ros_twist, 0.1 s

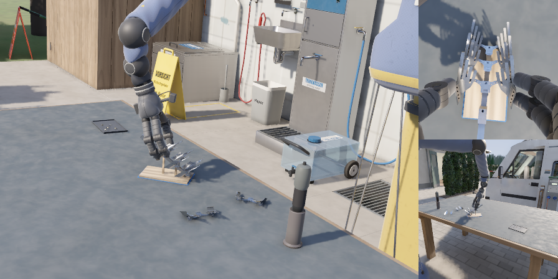R 560 -599 97, -24 29 -93, 82 57 -4, 77, tips 0 -55 177, 15 43 178, -15 46 178. Base. Camera 1582 558 657, -69 -65 -32, -71 70 8

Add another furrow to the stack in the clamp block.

twist: {linear: {x: 0.002, y: -0.003, z: 0.012}, angular: {x: -0.04, y: -0.05, z: 0.00}}
gripper: {position: 0.062}
thumb: {thumb_x: 0.000, thumb_y: 0.000, thumb_z: 0.000}
index: {index_x: 0.000, index_y: 0.000, index_z: 0.000}
middle: {middle_x: 0.000, middle_y: 0.000, middle_z: 0.000}
cmd_vel: {linear: {x: 0.000, y: 0.000}, angular: {z: 0.00}}
